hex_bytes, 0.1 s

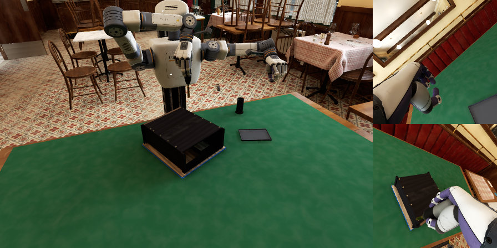R -8 367 997, 3 100 2, -26 3 -97, 26, tips 16 23 124, 24 62 125, 7 65 125, -10 43 56, -22 42 51. L 391 417 955, 2 86 -50, -2 50 86, 2, tips 18 -35 107, 18 -60 108, 6 -43 74, -10 -41 66, -21 -39 59. Base. Camera 1441, -2 55 83, 100 4 0

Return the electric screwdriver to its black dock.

800800800800800800E33800800800800800800800800800800800800800800800800800800800800800F9A8008008008008008008008008008008008008008008007F394E800
